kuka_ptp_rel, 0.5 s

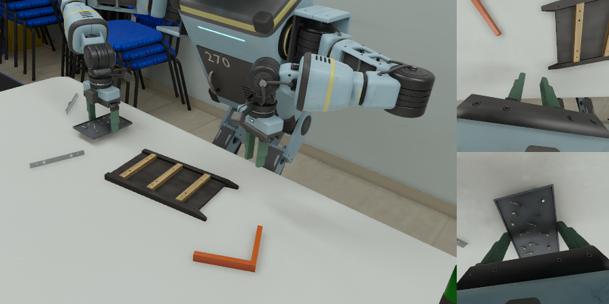R joints 132 50 -121 123 -96 68 73, 419 -233 794, 0 0 -100, 1 100 0, 96. L joints 122 70 -91 131 91 -90 46, 391 298 887, 0 0 -100, -26 -97 0, 31. Torso joints 359. Base. Camera 1224 819 1461, -70 -51 -50, -62 78 8

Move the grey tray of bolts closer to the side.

R: PTP_REL {A1 0.05, A2 -1.60, A3 -3.20, A4 -1.33, A5 -1.24, A6 -3.15, A7 0.43}
R: GRIP(85.8)
L: PTP_REL {A1 1.08, A2 -0.03, A3 -0.73, A4 -0.01, A5 0.37, A6 0.07, A7 0.01}
SET_torso({t1 -1.9})
